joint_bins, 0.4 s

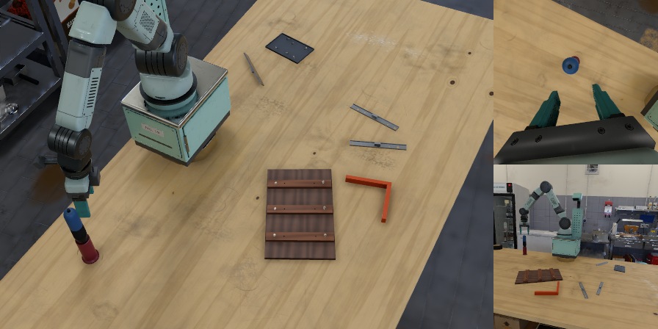R joints 72 24 -12 118 -1 36 -115, 43 -452 248, -8 -6 -99, -55 83 0, 62. Camera 917 -1001 1465, -37 53 -77, 86 51 -6

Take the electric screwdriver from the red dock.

159 138 135 105 148 150 98 168
